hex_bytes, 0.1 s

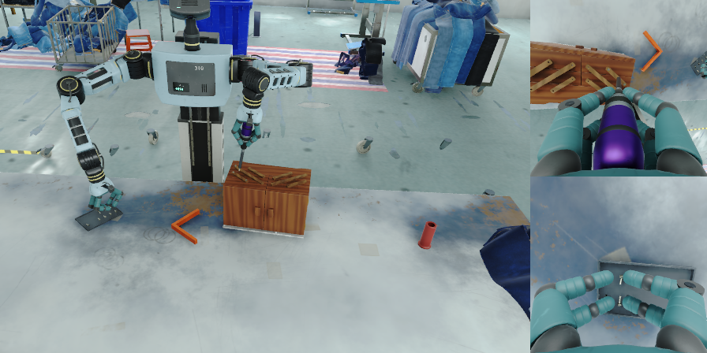R -549 1042 1284, 21 97 -8, -61 7 -79, 10, tips 19 -13 109, 19 13 109, -19 12 110, -19 -13 109. L -36 708 1275, -14 99 4, -99 -14 0, 9, tips 18 13 130, 19 -13 130, -19 -7 129, -19 6 130. Base. Camera 1832, 3 56 83, 100 -5 0

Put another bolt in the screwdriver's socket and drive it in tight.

7C087D80D7C8793840E9480080080080080080080080080080080080082875080B85F81B80BFFF800800800800800800800800800800800800800800800
